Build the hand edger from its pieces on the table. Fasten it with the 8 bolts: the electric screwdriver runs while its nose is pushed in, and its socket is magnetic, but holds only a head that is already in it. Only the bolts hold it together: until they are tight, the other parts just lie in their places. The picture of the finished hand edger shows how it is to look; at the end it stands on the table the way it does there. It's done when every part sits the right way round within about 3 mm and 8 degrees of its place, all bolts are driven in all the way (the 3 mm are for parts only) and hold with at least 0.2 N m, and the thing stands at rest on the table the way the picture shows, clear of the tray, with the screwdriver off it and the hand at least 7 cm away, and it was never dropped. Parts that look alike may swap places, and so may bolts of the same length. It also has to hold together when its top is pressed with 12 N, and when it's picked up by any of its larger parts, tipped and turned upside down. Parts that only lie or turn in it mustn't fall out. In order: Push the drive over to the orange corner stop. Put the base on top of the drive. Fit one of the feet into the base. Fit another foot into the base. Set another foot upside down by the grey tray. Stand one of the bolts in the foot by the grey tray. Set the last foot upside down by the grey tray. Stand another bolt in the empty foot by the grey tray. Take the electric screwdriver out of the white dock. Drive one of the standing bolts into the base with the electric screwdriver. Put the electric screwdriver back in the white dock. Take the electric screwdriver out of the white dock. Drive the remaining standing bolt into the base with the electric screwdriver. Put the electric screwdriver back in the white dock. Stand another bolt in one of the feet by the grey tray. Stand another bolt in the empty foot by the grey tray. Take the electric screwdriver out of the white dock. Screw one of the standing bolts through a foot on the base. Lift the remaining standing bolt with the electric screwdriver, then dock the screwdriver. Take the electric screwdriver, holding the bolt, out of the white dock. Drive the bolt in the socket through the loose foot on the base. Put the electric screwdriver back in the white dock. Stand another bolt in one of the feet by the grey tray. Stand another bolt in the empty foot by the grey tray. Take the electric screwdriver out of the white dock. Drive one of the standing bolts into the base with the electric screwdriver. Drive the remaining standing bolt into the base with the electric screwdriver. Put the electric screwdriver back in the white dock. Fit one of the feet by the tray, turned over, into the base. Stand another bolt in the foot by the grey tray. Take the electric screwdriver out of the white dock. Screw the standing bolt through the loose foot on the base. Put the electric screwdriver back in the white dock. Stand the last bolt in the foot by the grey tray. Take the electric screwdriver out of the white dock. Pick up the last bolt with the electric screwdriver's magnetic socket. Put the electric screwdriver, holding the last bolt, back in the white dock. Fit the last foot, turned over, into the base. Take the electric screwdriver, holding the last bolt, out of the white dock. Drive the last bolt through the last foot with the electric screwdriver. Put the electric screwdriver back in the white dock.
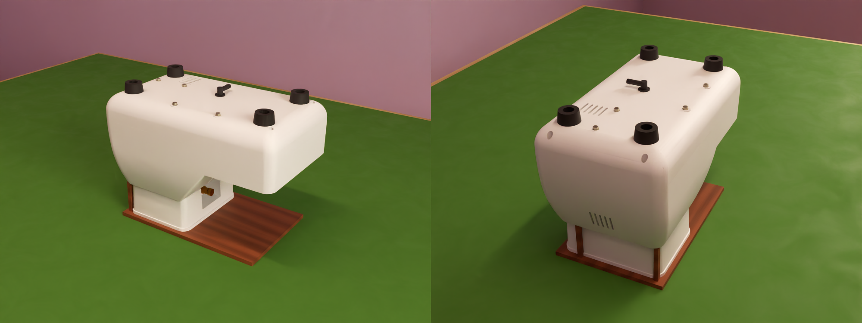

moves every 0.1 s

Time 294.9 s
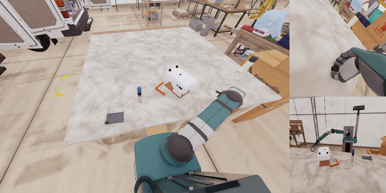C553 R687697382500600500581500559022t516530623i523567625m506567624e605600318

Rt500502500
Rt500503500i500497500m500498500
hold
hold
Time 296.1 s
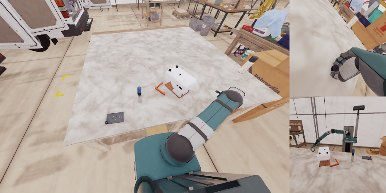C553 R687697382500600500581500559020t515531624i524565625m506565625e605600318

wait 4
Rm500498500
hold
Rt501505499
hold
hold
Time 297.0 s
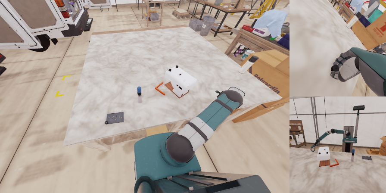C553 R687697382500600500581500559020t516531624i524565625m507565625e605600318

hold
R500501500
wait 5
R500500500
R500493500
R499484500i499496499
R492476502500499500500
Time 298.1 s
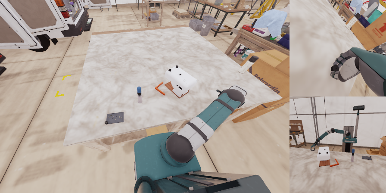C553 R687693382500600500581500559020t516530624i524565625m507565625e604597317

R484473506500498500500
R475470510500496500500
R467467512500495500500
R463466513500495501500
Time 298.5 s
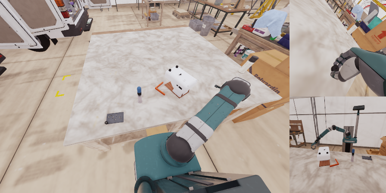C553 R675680387501600500577499564020t516530624i524565625m507565625e598583318

R461466512499495501500
R461467512499494501500
R461468512500494500500
R461469512500494500500
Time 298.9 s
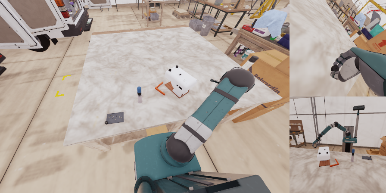C553 R658666392501600500571499570020t516530624i524565625m507565625e588567317

R461469512500494501500
R460469512499494501500
R458468513500494501500
R459467514500494501500
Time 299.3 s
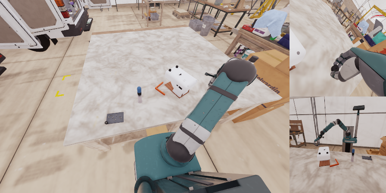C553 R643654396501600500565499576020t516530624i524565625m507565625e577556314

R461467514500494501500
R462467513499493501500
R461466512499493500500
R461466512500493500500
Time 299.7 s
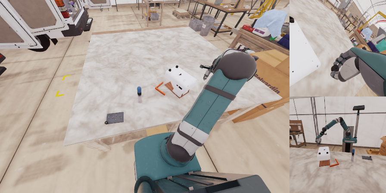C553 R625637402500600500556500583020t516530624i524565625m507565625e567548311

R462467513500494500500
R462468513500494501500
R461467513500493501500
R459468513500492500500
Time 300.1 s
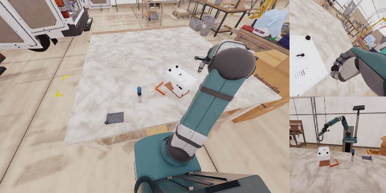C553 R611625406500600500549500587020t516530624i524565625m507565625e559543307

R457470512500492500500
R454476509500492501500
R450481506500492501500
R448489503500491501500
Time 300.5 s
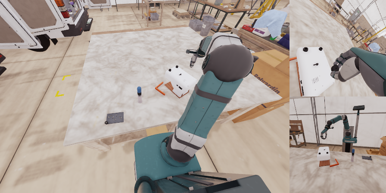C553 R589613410500600500537500593020t516530624i524565625m507565625e551539303

R447494501500491500500
R447498499500491500500
R447498498500491501500
R447498496499490501500
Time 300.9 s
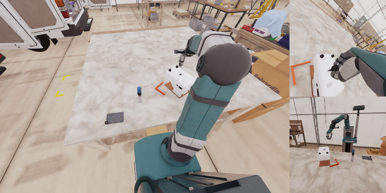C553 R570612410500600501525499597020t516530624i524565625m507565625e545536298

R447499495499490500500
R447500493500490500500
R447501491500490501500
R448500489500490501500
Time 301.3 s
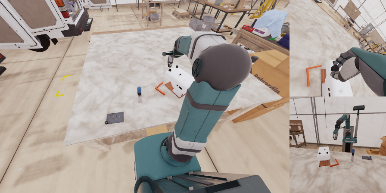C553 R548612407500600500510500599020t516530624i524565625m507565625e540534293

R449498487500490500500
R449496484500490500500
R448495482499490501500
R447495480499489501500
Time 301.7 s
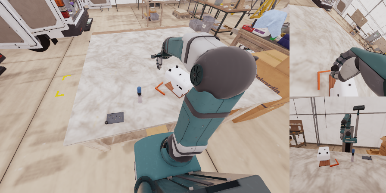C553 R524611399500600500493500600019t516530624i524565625m507565625e536532287

R448495480500489500500
R450496478500489501500
R451500477500489501500
R455511478500490500500
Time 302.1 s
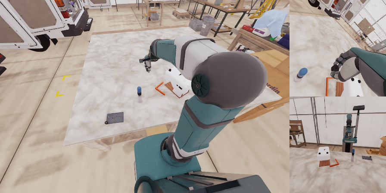C553 R504610390500600501476499597019t516530624i524565625m507565625e534531281

R460523479499491500500
R465534480499492500500
R469540480500492501500
R470541480500493501500
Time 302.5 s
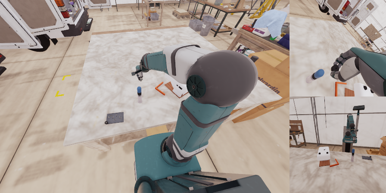C553 R490625381500600500464500593019t516531624i524565625m507565625e532532282

R471539480500493501500
R473539479500492500500
R474540479500492500500
R474541479500493500500
